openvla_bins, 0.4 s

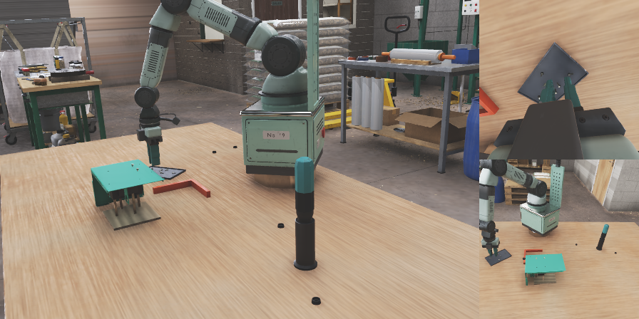R -292 4 1556, 5 96 28, -42 -24 88, 22. Camera 479, -5 -96 -29

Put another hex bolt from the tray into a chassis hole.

127 128 129 131 184 145 60
